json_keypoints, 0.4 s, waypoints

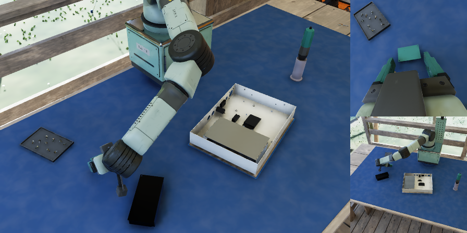R 227 -466 28, -69 11 -71, 15 99 0, 80. Camera 876 -760 830, -55 49 -68, 67 74 0
{"arm": {"points": [309.8, -479.0, 113.3, 218.9, -515.3, 28.0, 234.3, -416.8, 27.8]}}

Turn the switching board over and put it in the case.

{"arm": {"points": [301.4, -477.5, 104.4, 210.4, -513.8, 19.0, 225.8, -415.3, 18.9]}}
